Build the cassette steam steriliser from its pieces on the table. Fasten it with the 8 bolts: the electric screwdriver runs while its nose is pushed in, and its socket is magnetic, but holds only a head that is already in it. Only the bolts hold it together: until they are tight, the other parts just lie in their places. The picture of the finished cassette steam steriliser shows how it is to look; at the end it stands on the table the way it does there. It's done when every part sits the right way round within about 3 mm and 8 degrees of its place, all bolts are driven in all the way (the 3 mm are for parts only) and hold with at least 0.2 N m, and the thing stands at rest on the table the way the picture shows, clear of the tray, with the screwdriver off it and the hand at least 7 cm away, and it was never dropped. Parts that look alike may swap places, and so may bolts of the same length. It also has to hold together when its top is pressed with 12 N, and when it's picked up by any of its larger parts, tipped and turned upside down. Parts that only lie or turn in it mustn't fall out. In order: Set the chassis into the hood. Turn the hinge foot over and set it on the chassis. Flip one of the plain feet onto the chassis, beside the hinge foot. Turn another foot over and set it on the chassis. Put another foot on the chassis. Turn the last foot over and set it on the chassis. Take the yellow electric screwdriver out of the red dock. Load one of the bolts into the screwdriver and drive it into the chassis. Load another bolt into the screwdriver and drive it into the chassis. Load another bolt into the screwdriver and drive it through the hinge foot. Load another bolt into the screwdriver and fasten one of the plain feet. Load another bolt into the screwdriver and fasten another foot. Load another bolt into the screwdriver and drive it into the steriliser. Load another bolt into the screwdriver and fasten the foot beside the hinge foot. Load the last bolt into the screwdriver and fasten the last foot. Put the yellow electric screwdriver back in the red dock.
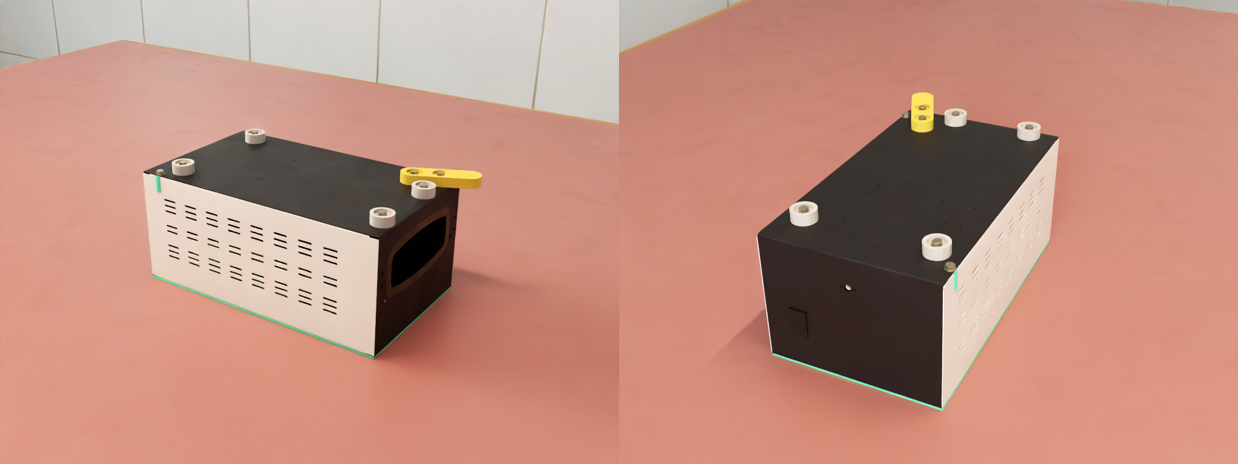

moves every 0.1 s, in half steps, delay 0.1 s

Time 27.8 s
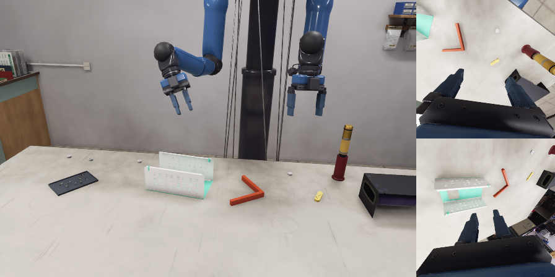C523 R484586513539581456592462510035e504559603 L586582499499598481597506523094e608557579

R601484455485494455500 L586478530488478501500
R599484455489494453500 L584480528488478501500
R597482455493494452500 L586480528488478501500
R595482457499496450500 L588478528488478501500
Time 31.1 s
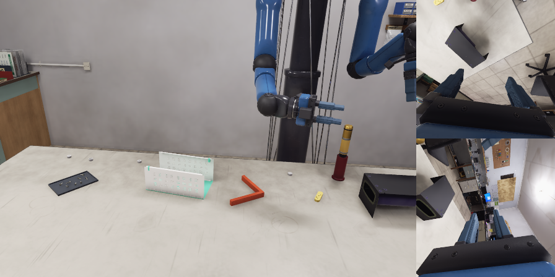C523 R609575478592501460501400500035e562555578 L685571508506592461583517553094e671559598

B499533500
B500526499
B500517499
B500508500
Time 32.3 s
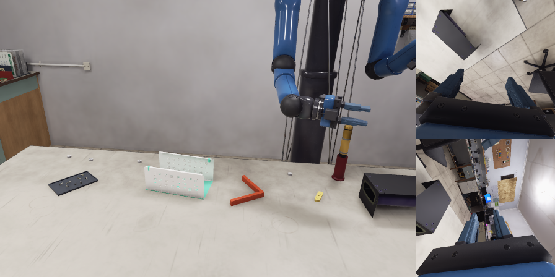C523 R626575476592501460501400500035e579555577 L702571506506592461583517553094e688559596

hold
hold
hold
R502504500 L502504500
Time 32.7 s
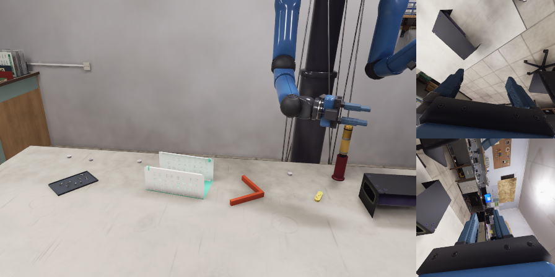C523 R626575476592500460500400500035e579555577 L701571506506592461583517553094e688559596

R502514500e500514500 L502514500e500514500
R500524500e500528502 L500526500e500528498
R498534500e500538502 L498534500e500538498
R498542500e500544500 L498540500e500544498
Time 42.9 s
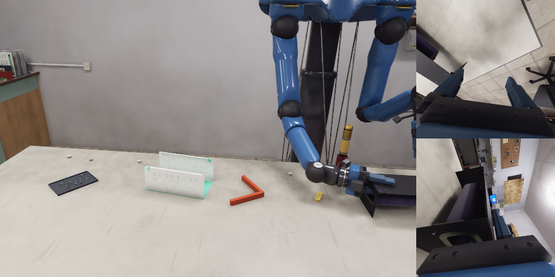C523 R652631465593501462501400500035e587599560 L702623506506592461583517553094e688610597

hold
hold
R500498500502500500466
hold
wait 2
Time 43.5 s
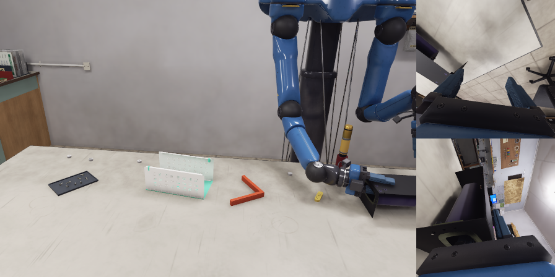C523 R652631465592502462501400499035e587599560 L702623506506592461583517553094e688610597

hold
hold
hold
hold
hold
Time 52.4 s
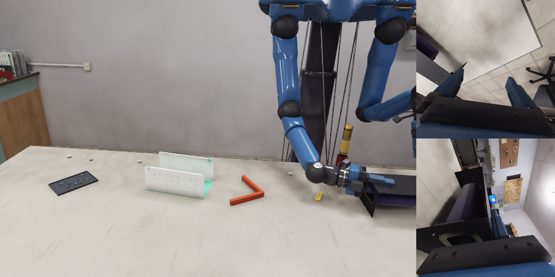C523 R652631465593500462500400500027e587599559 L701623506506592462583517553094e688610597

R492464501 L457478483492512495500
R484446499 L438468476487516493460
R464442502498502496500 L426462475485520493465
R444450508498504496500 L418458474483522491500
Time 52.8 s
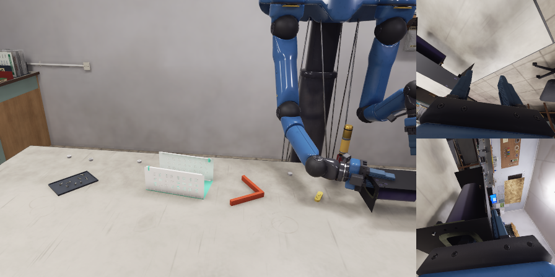C523 R650624464592502462502400499027e586601563 L692618502506589455588516545054e689610595

R425458511496506498500 L416456468483522491500
R408462510496506498500 L415454466483522491500
R403464511498506498500 L413454464483522491500
R401464511498506498500 L411456464483524491500
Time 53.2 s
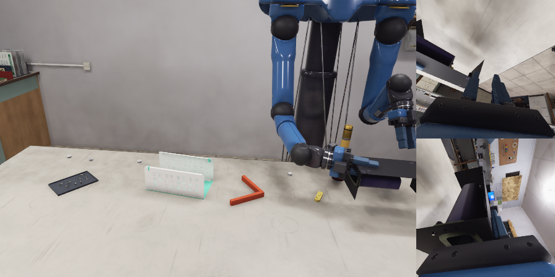C523 R634615466591501458502400501027e581604570 L674608495504583444595514527030e688610589

R401466511496506498500 L411456464483524491500
R400466509496506496500 L411456464483522491500
R402466509498506496500 L413456466483522491500
R403468511498506498500 L416458470485522491500
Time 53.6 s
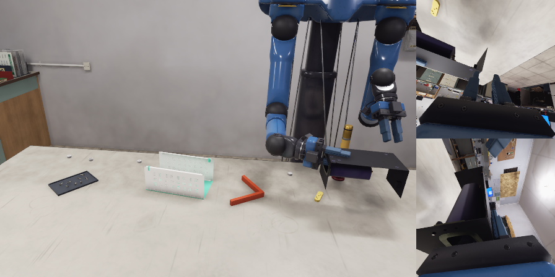C523 R611608468589500454501400502027e576605573 L654599486500575433599509509030e682609578

R403468511496506498500 L422460473485522491500
R403466511496506498500 L432464477485518493500
R408468510496506498500 L451474483490514495500
R416470508498506498500 L469484492494508496500
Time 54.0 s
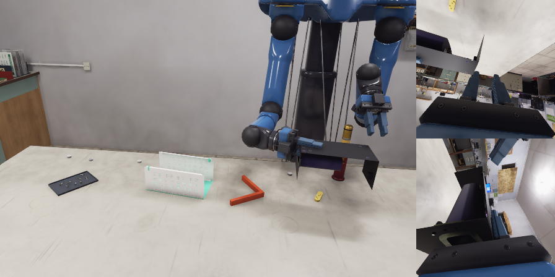C523 R589601471587500450501400503027e570605574 L637590480493567426600502493030e674606570

R438476504498504498500 L486492497
R460482503
R482490501 L502498502500502500500
hold
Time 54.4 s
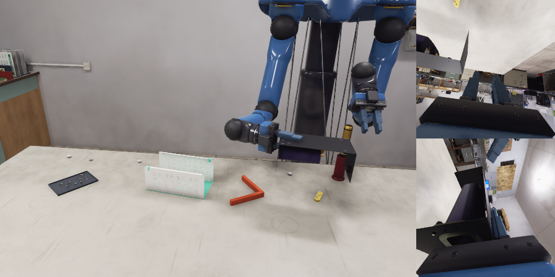C523 R575597472585499447501400504027e565603572 L632588478492565425599500489030e672606569

hold
R500496502
hold
hold
B499496500
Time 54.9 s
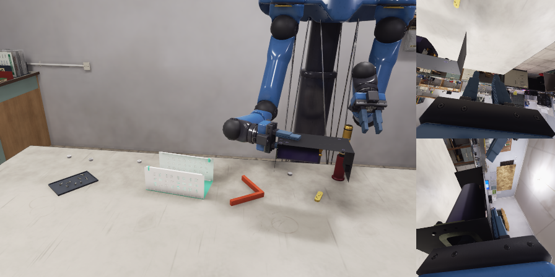C523 R574597472585499447501400505027e564603572 L633588478491565425599500488030e672606569

B499490500
B498484500
B497478500
B496472500
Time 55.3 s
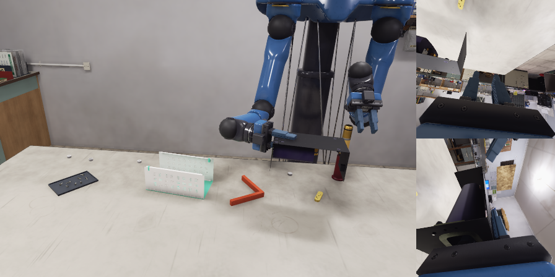C523 R569597473585499447502400504027e560603573 L628588479491565425599500488030e669606570

L496498502 B496467500
B495462500
B494457500
B494454500
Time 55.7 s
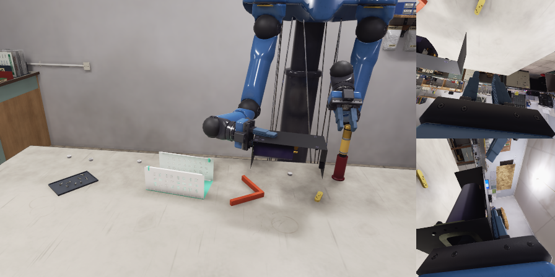C523 R554597477585499447501400504027e546603576 L612588483491565425599500488030e654606573

B494451500
B493449501
B492447501
B493445500
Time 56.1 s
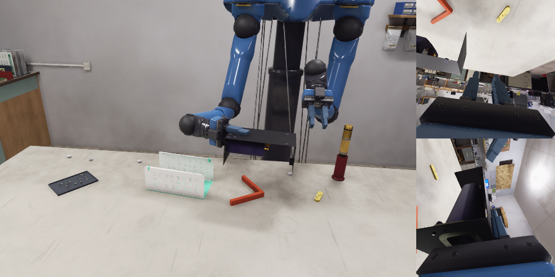C523 R532597482585499448501400504027e525603581 L590588488492565425599500489030e633606578

B493445500
B493445500
B493446500
B493448500
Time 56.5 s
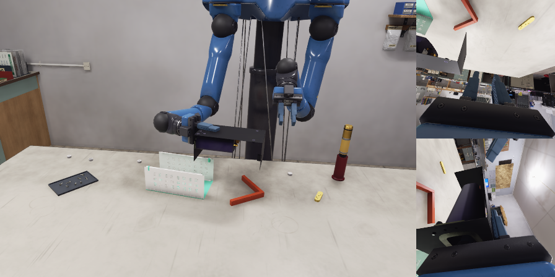C523 R507597488585499447501400505027e501603587 L566588494492565425599500488030e609606584

B493450500
B493453500
B494457500
B495461500
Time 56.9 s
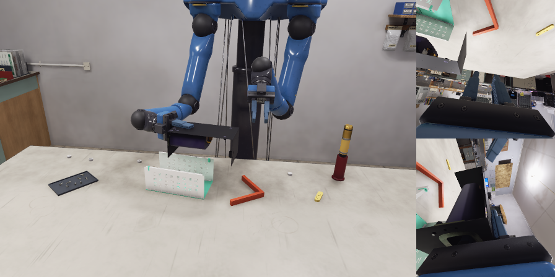C523 R486597493585499448501400505027e478603592 L544588499492565425599499489030e587606589

B496465500
B496471500
B497476500
B498482500
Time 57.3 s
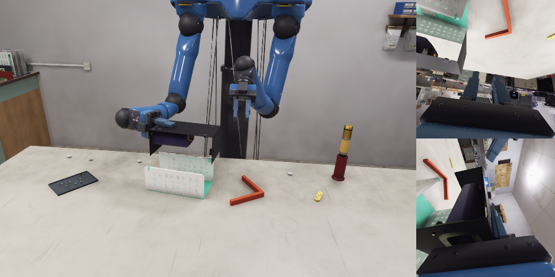C523 R471597496585499448501400505027e463603595 L530588502492565425599499489030e571606593

B498488500
B499494500
hold
hold
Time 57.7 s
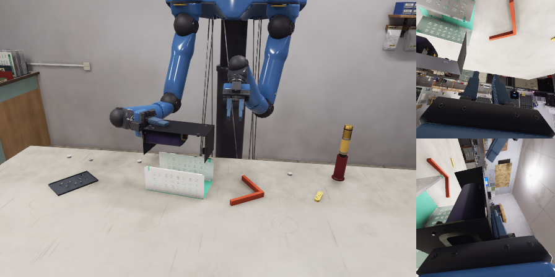C523 R467597497585499448501400505027e457603597 L525588504492565425599499489030e565606594

hold
hold
hold
hold
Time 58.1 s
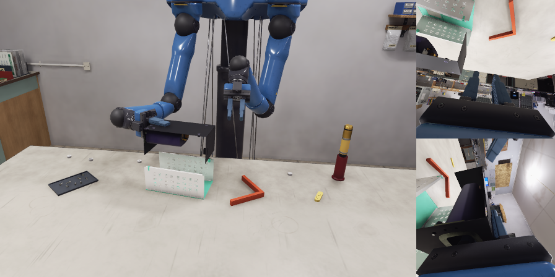C523 R467597497585499448501400505027e457603597 L526588503492565425599500488030e565606594

hold
hold
hold
hold
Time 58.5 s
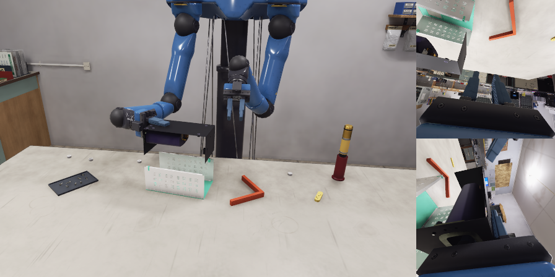C523 R467597497585499448501400505027e457603597 L526588503492565425599500488030e565606594

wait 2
R500500502 L500502502
R498506500 L502514502
R496512500 L502528502
R498514498 L500546502
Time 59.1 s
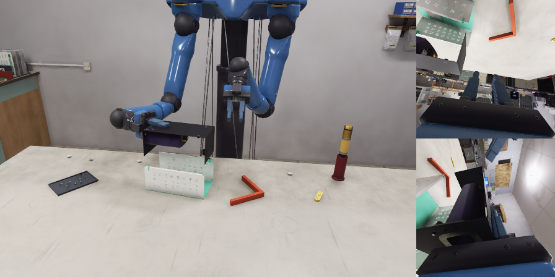C523 R467598497585499448501400505027e457603597 L526591503492565425599500488030e566606595

R498516498 L498562502
R498514500 L498576500
R500508502 L498580498
L498572500
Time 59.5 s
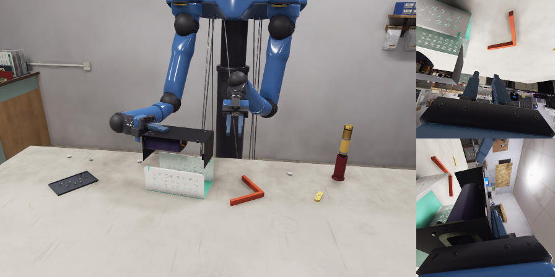C523 R466602497585499448501400504027e457603596 L525606503492565425599499489030e571608602

L498558502
L500540502
L500524502
L500510502
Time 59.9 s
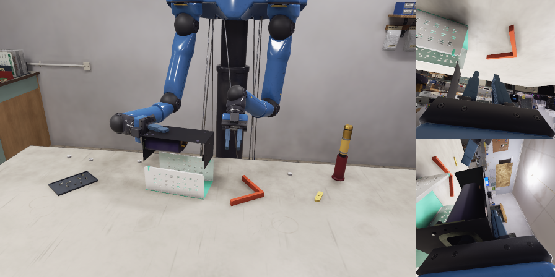C523 R466603497585499448501400504027e457603596 L525617503492565425599500489030e575609607

hold
hold
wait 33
R500498500
R500502498
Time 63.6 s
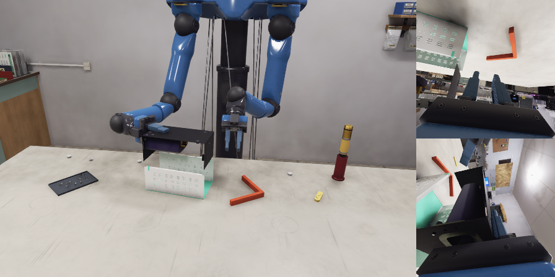C523 R466603497585499448501400504027e457603596 L525618503492565425599500489030e575609607

R500504498
R500506498
R500504500
R500502502
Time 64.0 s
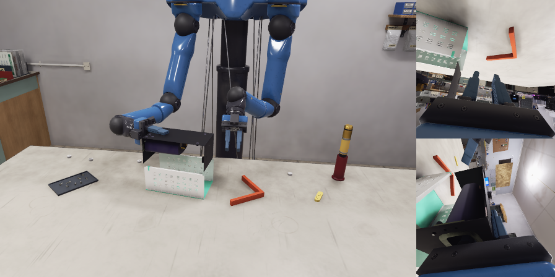C523 R466605496585499448501400504027e457602596 L525618503492565425599500489030e575609607

R500504502
R502508502
R502504502
hold
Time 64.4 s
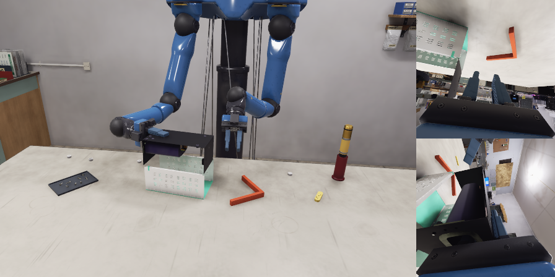C523 R466607496585499448501400504027e457602596 L525618503492565425599500489030e575609607

R500496504
R502498506
R503498508
R503496508
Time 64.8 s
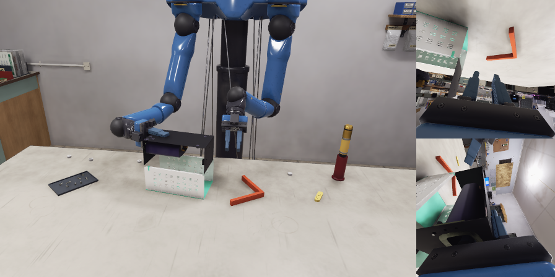C523 R467607497585499448501400504027e457603596 L525618503492565425599500489030e575609607

hold
R502496504
R500498504
R500502504
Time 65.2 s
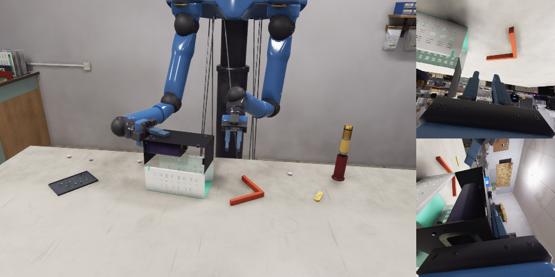C523 R467607498585499447502400505027e457603597 L525618503492565425599500489030e575609607

R500504502
R500504502
R500504500
R500504496502498498500
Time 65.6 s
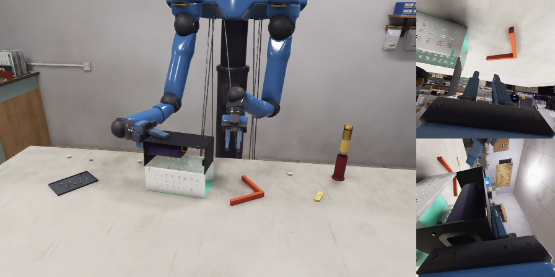C523 R467608498585499447501400505027e457603597 L525618503492565425599500489030e575609607

R502504494504498498500
R502504494504500498500
R500504496504500496500
R498506496
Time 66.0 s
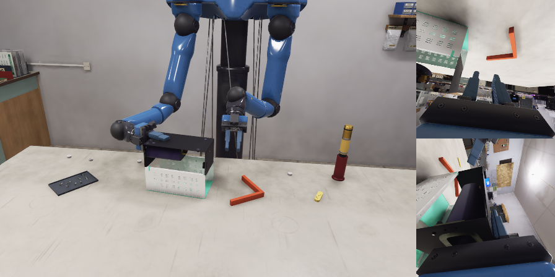C523 R467610496586499448500400502027e457602596 L525618503492565425599500489030e575609607

R498508498502500498500
R500506500
R500504500
hold
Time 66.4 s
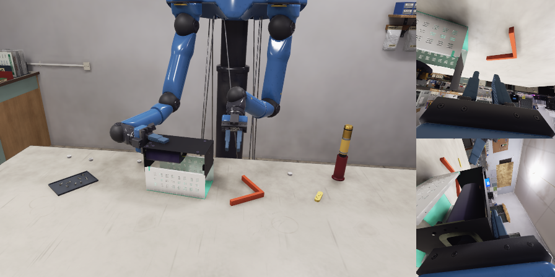C523 R466612496586499449499400500027e456602594 L525618503492565425599500489030e575609607

hold
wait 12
R500498502
R500500502
R500504502
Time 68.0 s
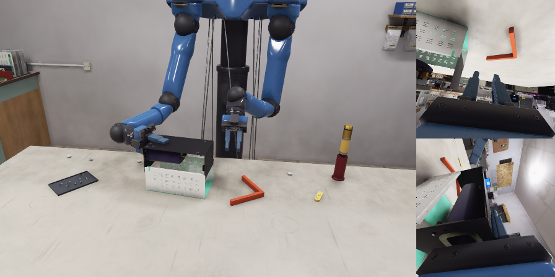C523 R466613496586499449499400500027e456602594 L525618503492565425599500489030e575609607

R500506502
R500508500
R502508500
R502506500
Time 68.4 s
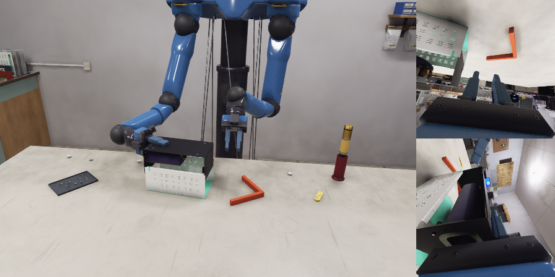C523 R466615496586499448499400500027e456602594 L525618503492565425599500489030e575609607

R502506502
R500506502
R500508502
R500508502
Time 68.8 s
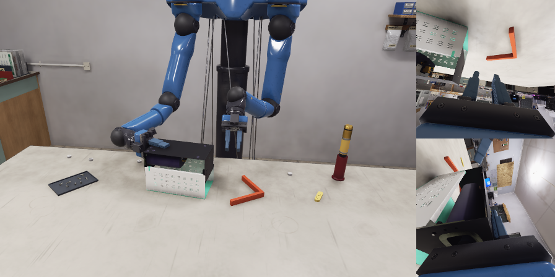C523 R466617496586499448499400500027e456602594 L525618503492565425599500489030e575609607

R500508502
R502506502
R502506502
R502506502
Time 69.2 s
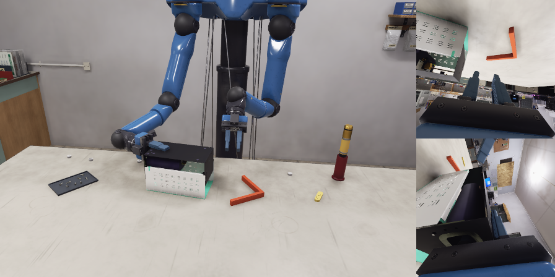C523 R466620496586499448499400500027e455601593 L525618503492565425599500489030e575609607

R502506502
R502506500
R500508500
R500508502
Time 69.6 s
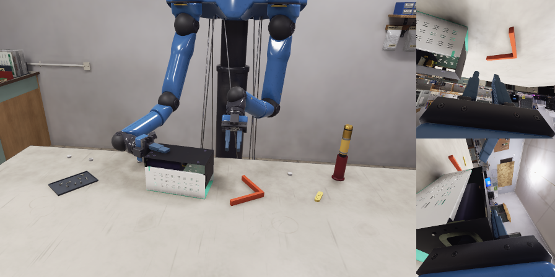C523 R467622496586499448499400500027e455601593 L525618503492565425599500489030e575609607

R500506502
R500506502
R500506502
R500508502
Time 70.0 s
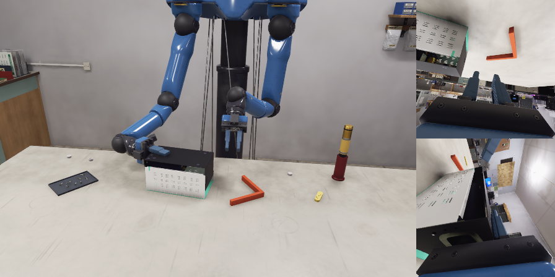C523 R467624496586500448499400500027e455601592 L525618503492565425599500489030e575609607

R500508500
R500506500
R500506500
R500506502
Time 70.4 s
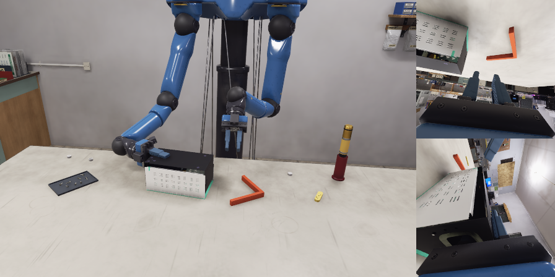C523 R467627496586500449499400500027e454600591 L525618503492565425599500489030e575609607

R500506502
R500508502
R500508502
R502506502
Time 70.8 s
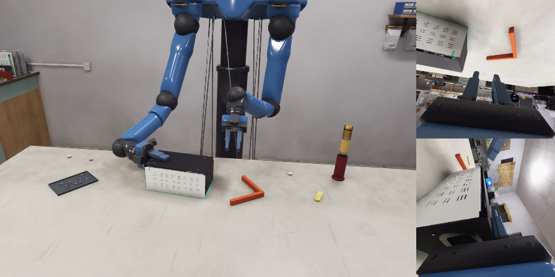C523 R466629496586500448500400500027e453599590 L525618503492565425599500489030e575609607

R502502502
R500502502
R500504502
R500508502
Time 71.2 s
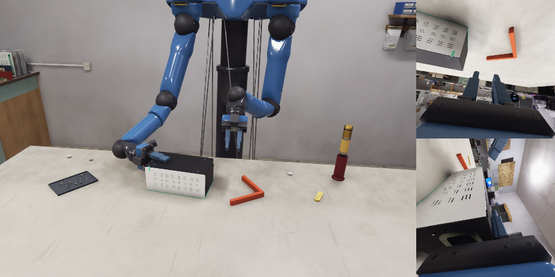C523 R467630496586500448499400500027e453599589 L525618503492565425599500489030e575609607

R500498500
hold
hold
hold
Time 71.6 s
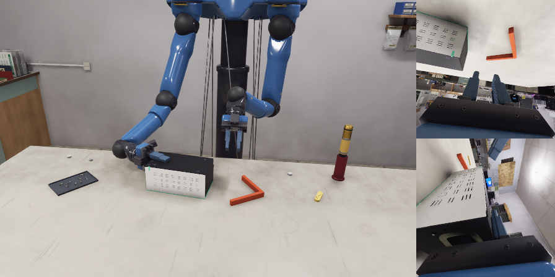C523 R466630496586500448500400500027e453599590 L525618503492565425599500489030e575609607

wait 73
R500498502
hold
hold
R502498500
hold
R502498502
hold
R504498504
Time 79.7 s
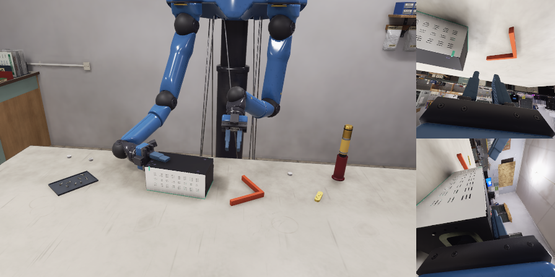C523 R467630496586500448500400500027e453599590 L525618503492565425599500489030e575609607

hold
hold
R502498502
hold
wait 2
